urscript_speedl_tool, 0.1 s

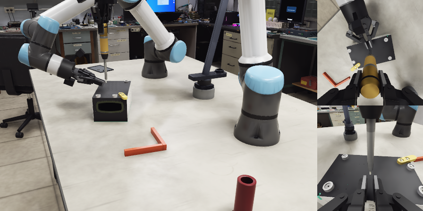R -238 344 1139, 91 40 8, 9 0 -100, 10. L -204 136 1141, -1 100 0, 25 0 97, 30. Camera 471, 0 36 93, 100 -1 0

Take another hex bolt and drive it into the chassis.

speedl(in_tool([0.015, -0.039, -0.102, 0.05, -0.07, -0.07]), a=5) # right
rq_move(225) # right
speedl(in_tool([0.032, 0.052, -0.069, 0.00, 0.00, 0.00]), a=5) # left
rq_move(254) # left
